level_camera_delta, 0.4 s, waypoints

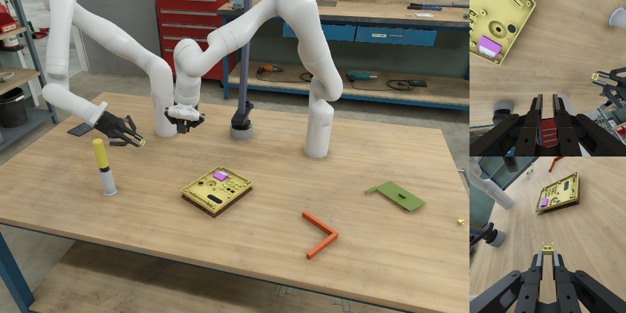R -366 678 1132, 83 55 -9, -43 51 -75, 14. L -177 589 1067, -19 89 41, -98 -21 -1, 16. Camera 812, -1 55 83, 100 1 0

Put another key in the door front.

R579481499478499481486 L452505522502517512500
